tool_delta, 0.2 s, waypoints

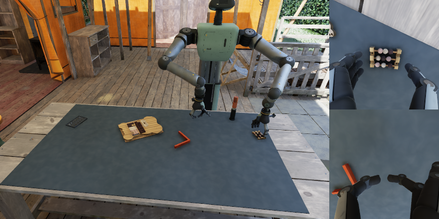R 245 888 1350, -2 100 -1, 91 2 42, 14, tips 0 -17 129, 23 102 129, 0 15 130, -23 101 131. L 702 938 1252, 0 100 1, 21 1 -98, 100, tips 0 59 145, 23 -58 147, 0 -58 147, -23 -58 147. Base. Camera 987, 0 52 86, 100 0 0

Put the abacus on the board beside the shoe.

R500500500500500500501t500499500i500500500m500500500r500502498 L500500520500500501501t500501501i500500500m500500500r500500500 B500501500
